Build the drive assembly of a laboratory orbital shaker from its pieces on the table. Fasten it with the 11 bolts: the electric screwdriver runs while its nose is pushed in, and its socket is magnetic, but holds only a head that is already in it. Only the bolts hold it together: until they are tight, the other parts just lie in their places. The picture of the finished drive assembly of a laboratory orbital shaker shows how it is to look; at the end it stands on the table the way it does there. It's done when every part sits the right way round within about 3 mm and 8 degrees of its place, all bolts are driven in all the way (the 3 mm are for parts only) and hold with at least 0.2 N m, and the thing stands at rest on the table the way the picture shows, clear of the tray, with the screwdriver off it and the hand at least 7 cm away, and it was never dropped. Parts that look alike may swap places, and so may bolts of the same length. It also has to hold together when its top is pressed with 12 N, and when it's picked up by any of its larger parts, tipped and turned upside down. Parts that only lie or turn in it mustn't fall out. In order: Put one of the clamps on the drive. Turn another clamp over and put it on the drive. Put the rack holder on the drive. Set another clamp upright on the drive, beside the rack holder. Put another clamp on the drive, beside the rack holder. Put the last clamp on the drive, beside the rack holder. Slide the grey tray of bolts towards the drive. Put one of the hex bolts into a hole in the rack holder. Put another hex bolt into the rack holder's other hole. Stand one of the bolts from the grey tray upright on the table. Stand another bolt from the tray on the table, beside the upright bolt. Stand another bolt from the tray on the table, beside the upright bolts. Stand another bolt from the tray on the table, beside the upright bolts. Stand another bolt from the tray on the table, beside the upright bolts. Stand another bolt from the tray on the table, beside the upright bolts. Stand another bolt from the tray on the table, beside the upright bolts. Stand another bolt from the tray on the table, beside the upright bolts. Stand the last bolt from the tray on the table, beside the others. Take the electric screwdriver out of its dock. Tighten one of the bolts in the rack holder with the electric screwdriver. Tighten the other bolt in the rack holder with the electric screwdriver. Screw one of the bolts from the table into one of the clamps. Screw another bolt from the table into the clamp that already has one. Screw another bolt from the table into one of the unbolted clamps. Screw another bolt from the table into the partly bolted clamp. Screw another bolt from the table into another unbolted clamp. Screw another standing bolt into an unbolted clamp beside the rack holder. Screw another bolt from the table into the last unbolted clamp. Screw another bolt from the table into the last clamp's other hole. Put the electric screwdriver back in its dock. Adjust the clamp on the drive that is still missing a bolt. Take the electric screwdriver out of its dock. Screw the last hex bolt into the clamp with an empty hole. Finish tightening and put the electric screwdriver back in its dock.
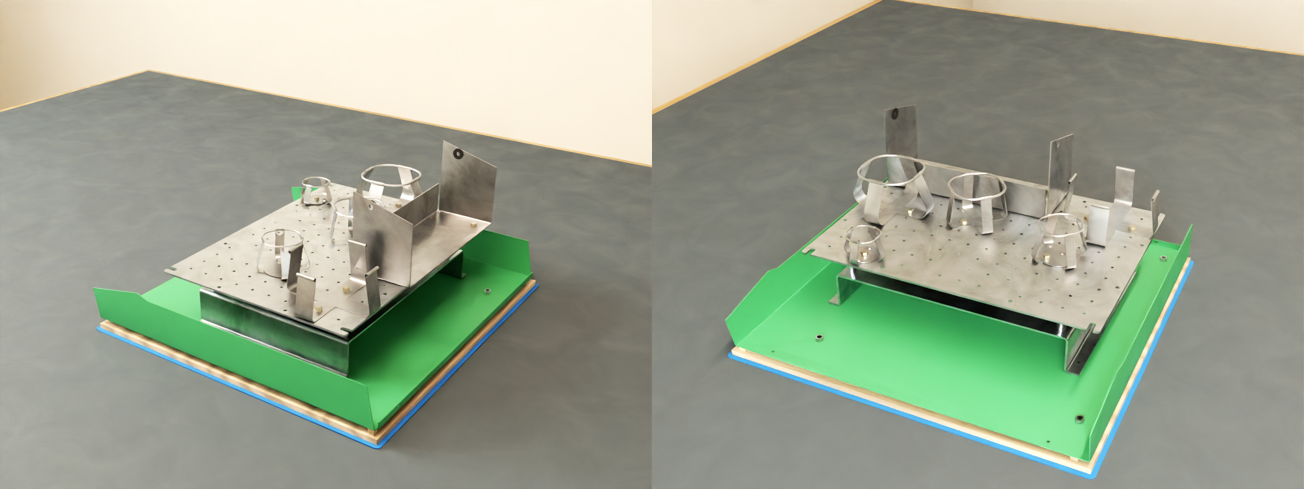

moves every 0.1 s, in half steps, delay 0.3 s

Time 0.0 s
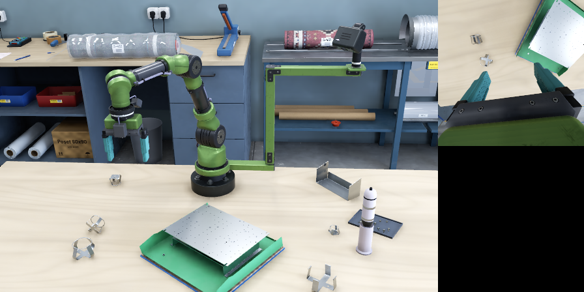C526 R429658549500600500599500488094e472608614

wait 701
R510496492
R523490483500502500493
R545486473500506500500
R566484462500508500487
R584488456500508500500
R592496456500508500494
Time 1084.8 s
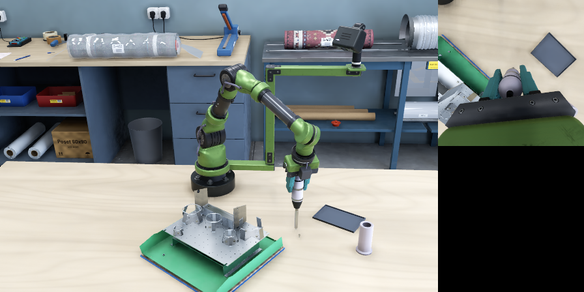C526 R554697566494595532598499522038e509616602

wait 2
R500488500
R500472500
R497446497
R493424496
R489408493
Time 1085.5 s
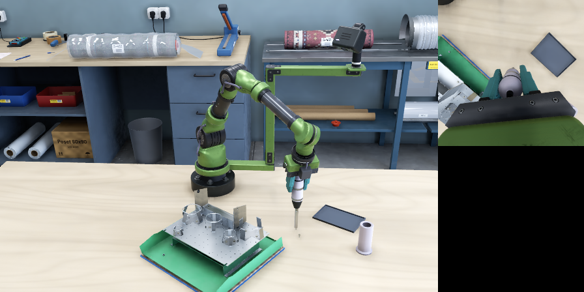C526 R554696566494595532598499521038e509616603

R486402490
R475408477500502500500
R463420461500504500500
R451444443500504500500
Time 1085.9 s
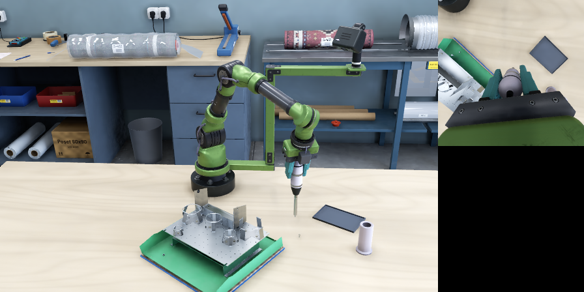C526 R553681565494595532598499521038e507613605

R444470431500504500500
R435488425500504500500
R428496427500504500500
R422500438498506501500
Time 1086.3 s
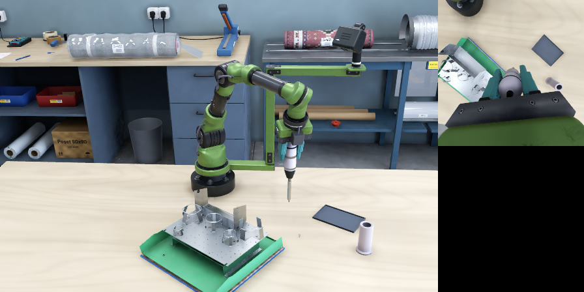C526 R545665557495595532598499520038e505614603

R414500450498506501500
R408498465500504500500
R402498480500504500500
R400498496499504502500
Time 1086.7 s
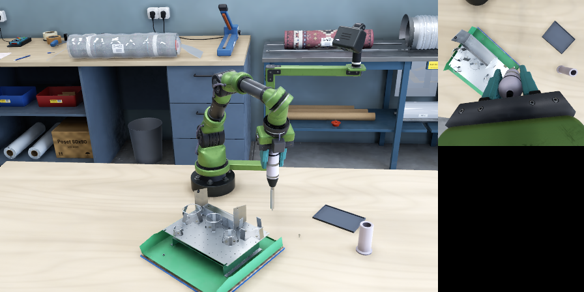C526 R530663542496595532599499516038e502618595

R400498508499504502500
R403498524500504500500
R407498537500506500500
R414498551
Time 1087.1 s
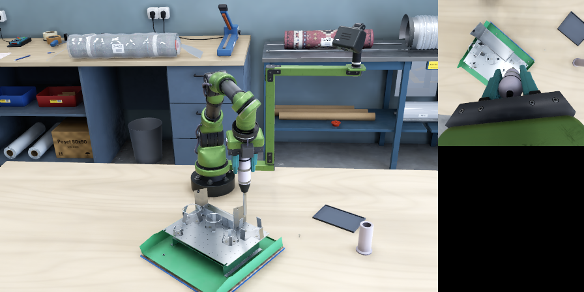C526 R510663538497595532599499513038e494617595

R421498562499504502500
R427498565500504500500
R431498562500504500500
R438504552500504500500
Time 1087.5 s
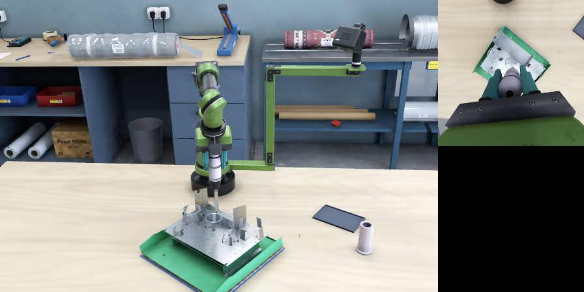C526 R489663545498595532600499509038e487611605

R448514538
R465528524499502502500
R482540512
R493544504
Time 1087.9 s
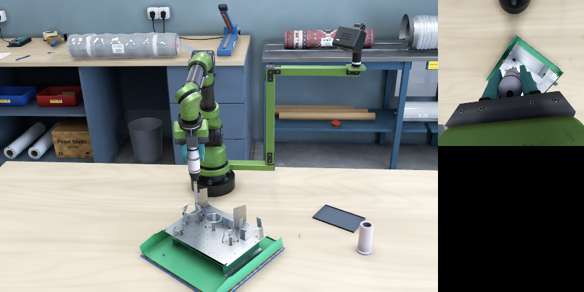C526 R475664558499595531600499506038e484606618

R498538499
R500522500
R500508500
hold
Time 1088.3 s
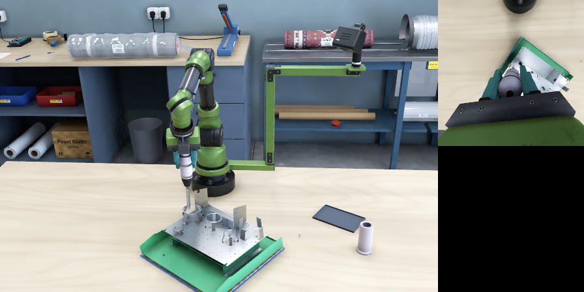C526 R469672562499595531600500505038e484605620

hold
hold
hold
hold
hold
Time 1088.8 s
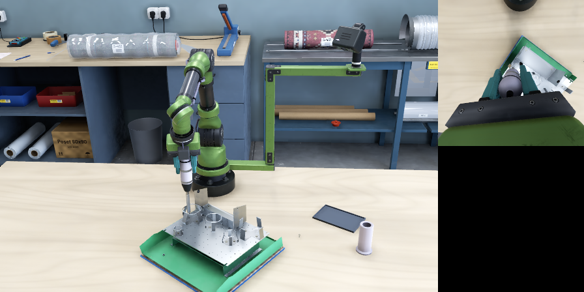C526 R469675562499595531600500505038e484605619

hold
hold
hold
hold
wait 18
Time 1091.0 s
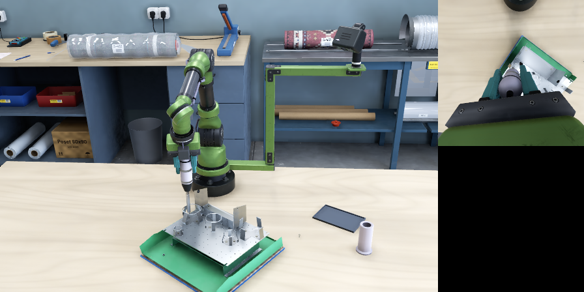C526 R469675562499595531600500505038e484605619

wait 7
R500502500
R498512501501500498500
R496516501
R496510499
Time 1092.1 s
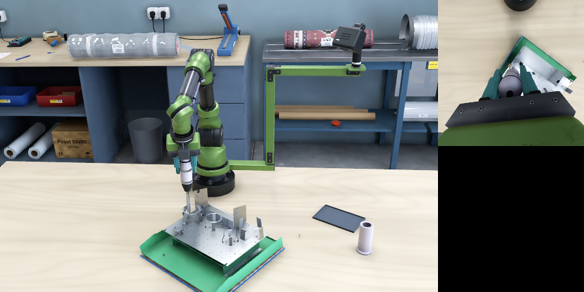C526 R469675562499595531600500505038e484605619

R500502500
hold
hold
hold
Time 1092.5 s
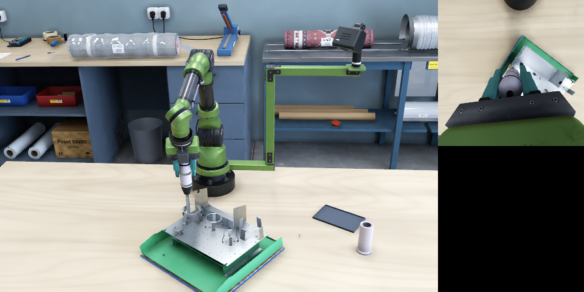C526 R469678562500595531600499505038e483606618

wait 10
R499498502498500499500
hold
hold
hold
hold
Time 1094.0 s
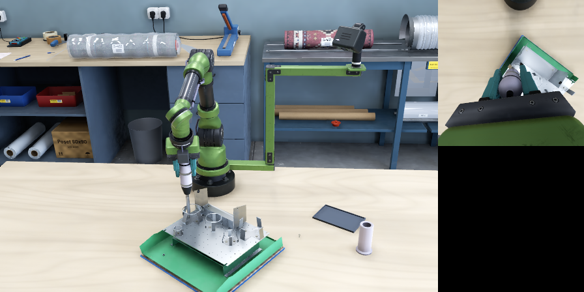C526 R469678562500595531600499505038e483605619

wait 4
R500500500
R500502500
R500504500
hold
R500500500
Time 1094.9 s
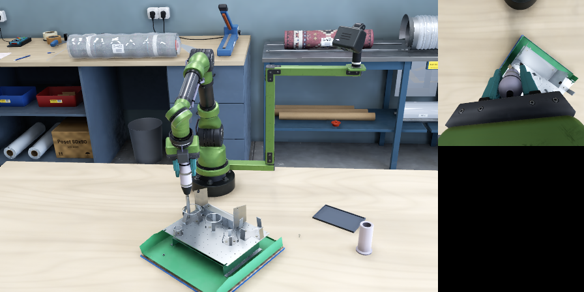C526 R469678562500595530600499505038e483605619

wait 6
R500500500
R500504500
R500504500
R500504500
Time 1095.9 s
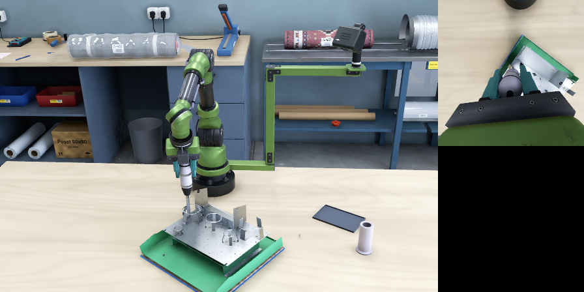C526 R469679562500595530600499505038e483605619

hold
hold
hold
hold
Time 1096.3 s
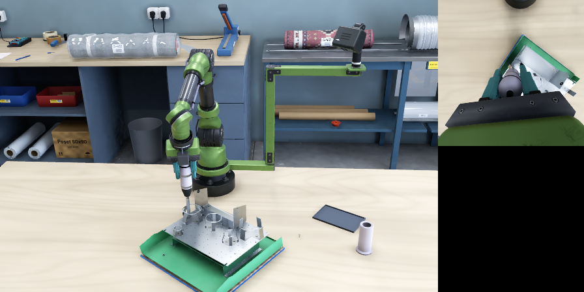C526 R469680562500595530600499505038e483605619

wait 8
R500502500
R500504500
R500508500
R500508500
R500506500
R500506500
hold
hold
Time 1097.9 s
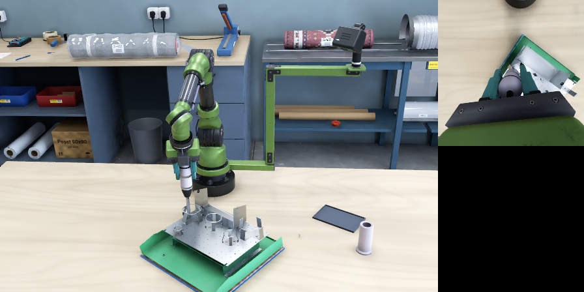C526 R469681562500595530600499505038e483605618

R500506500
hold
hold
hold
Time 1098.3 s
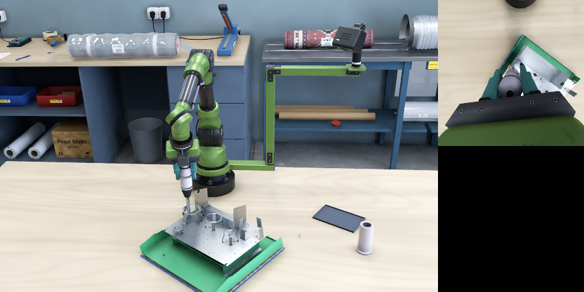C526 R469681562500595530600499505038e483606618

hold
R500506500
hold
hold
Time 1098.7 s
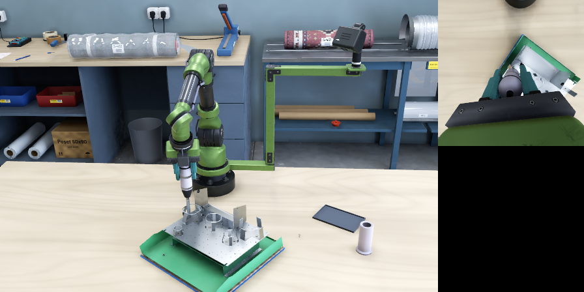C526 R469681562500595530600499505038e483606618

hold
R500506500
hold
hold
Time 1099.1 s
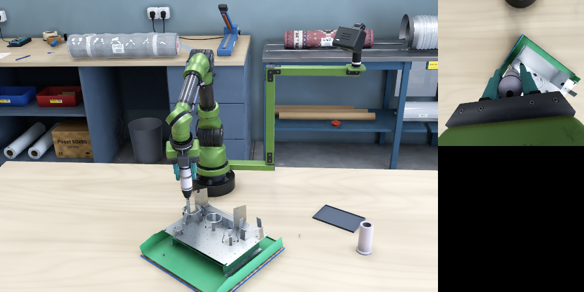C526 R469681562500595530600499505038e483606618

hold
R500506500
hold
hold
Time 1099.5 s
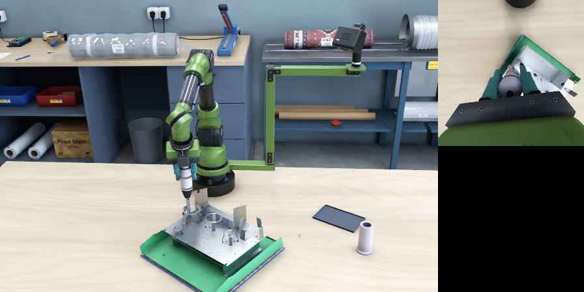C526 R469681562500595530600499505038e483606618

hold
hold
hold
hold
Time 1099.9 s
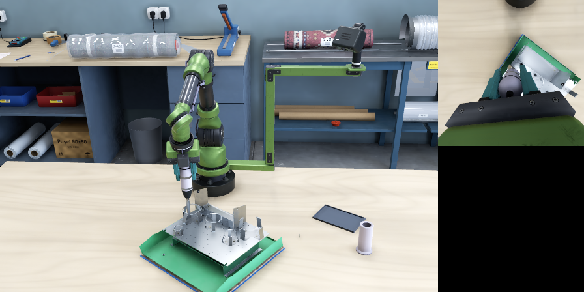C526 R469682562500595530600499505038e483606618

hold
hold
hold
hold
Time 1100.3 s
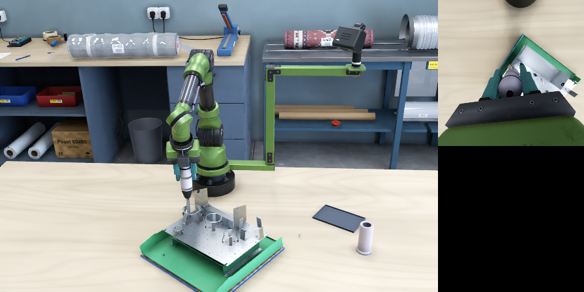C526 R469682562500595530600499505038e483606618

hold
hold
hold
hold
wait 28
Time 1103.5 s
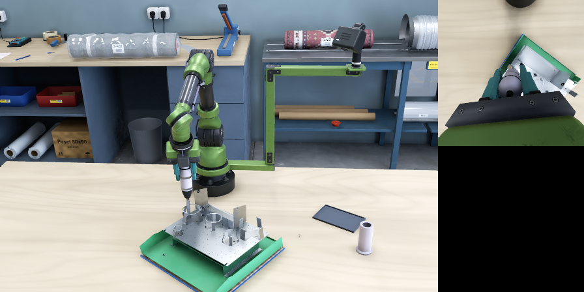C526 R469682562500595530600499505038e483606618

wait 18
R500496500
R500486500
R502472501
R502454499
R503444495
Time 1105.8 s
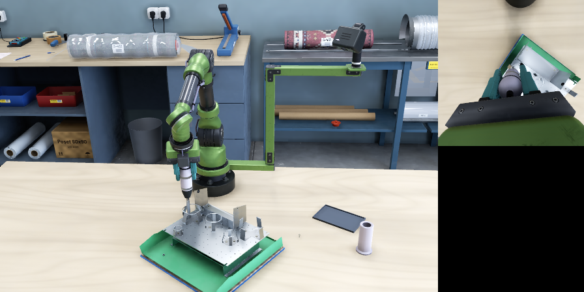C526 R469681562500595530600499505038e483606618

R503442495
R510452486500508500500
R520466472500520500500
R540480459500532500500
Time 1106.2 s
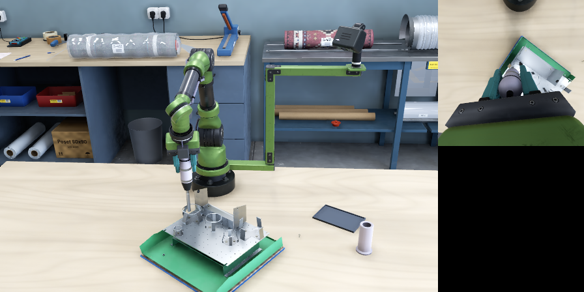C526 R469673562500595530600499505038e483605620

R559488450500542500500
R575494444502548501500
R584496440500554500500
R590500441500556500500
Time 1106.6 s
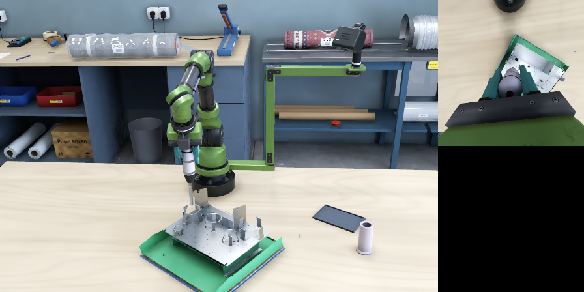C526 R474665556504595530600499492038e484606616

R592500442500556500500
R591500446501554498500
R592498452499554498500
R596496459498554499500
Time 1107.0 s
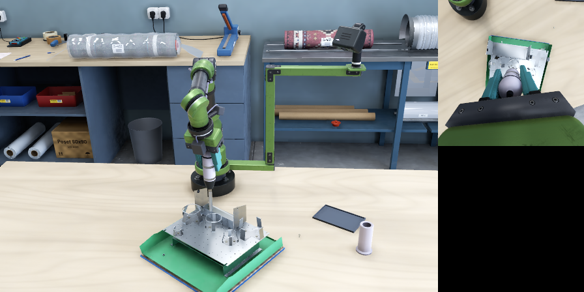C526 R491665544514595528589500455038e486610606

R599492464500552500500
R600494467500550500500
R600496469499550498500
R602498474499550498500
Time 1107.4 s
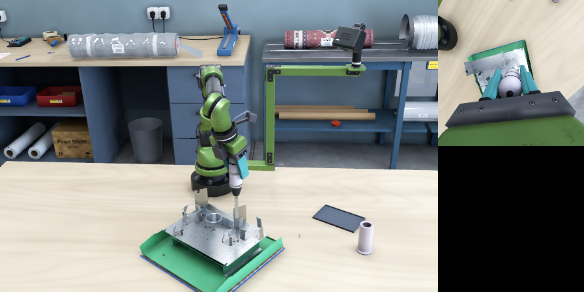C526 R511665534524595520565500424038e491614600

R601498477500548500500
R604500484500548500500
R606500491498548499500
R606498499499546498500
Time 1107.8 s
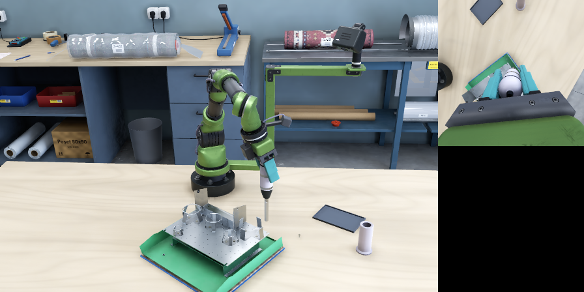C526 R533664527530595510533500405038e499616597

R602496505499546498500
R601494509498546499500
R603494511498544499500
R600494514499542498500
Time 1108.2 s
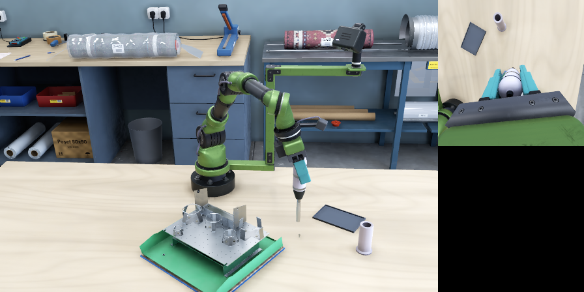C526 R556665525532595500499500400038e509619597

R597498516499542498500
R595502517500542500500
R593506517500542500500
R580514517499538498500
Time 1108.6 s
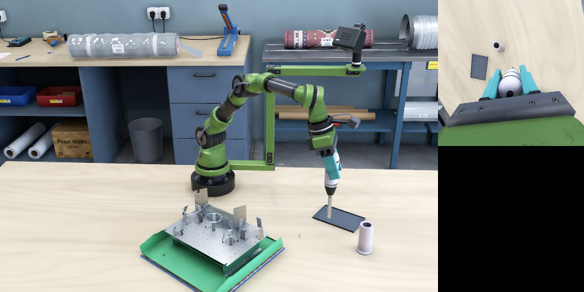C526 R577664528531594489467500406038e520622599

R566522518499530498500
R544528512500518500500e522524496
R525528507500510500500
R510518503
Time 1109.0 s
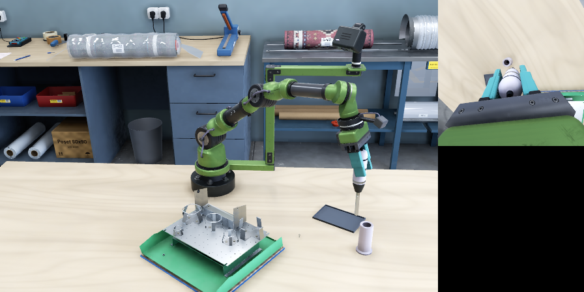C526 R597666531526594480440500420038e532631600

hold
hold
hold
R498498499
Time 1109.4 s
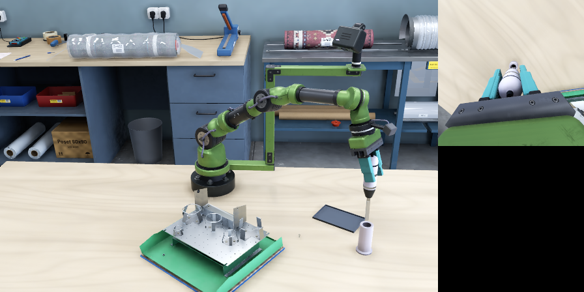C526 R604672533525594477433500426038e535634600

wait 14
R500500500
R503510497501500502500
R505524495
R503544495501500504500
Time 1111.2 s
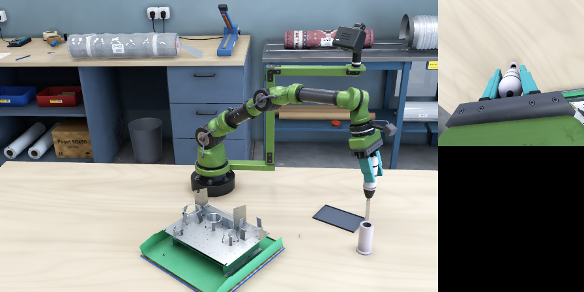C526 R604672533525594477433500426038e535634600

R503560497501500502500e497500497
R502570499
R501568498
R500558500
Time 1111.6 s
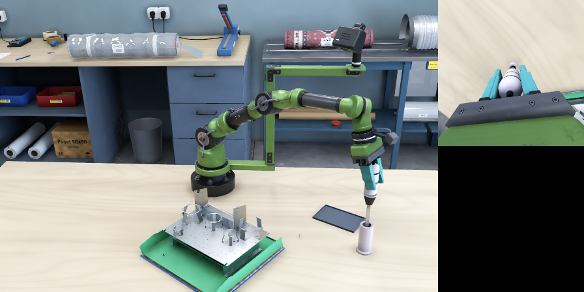C526 R605679532523595478433499426038e537637599

R498544499
R500530500
R500520500e498502493
R499510502
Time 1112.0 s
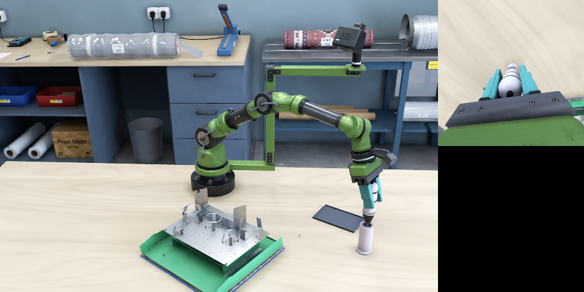C526 R605693532523595478433499426038e536636599

hold
hold
hold
hold
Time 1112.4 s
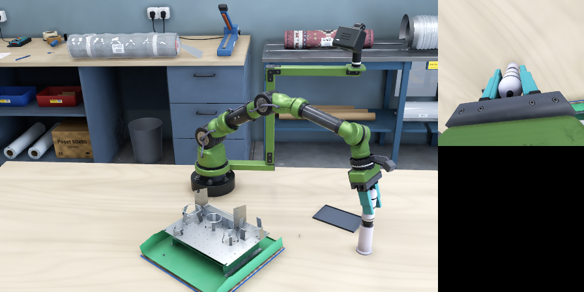C526 R605697532523595478433499426038e536636598

hold
hold
hold
R502500499500500500516
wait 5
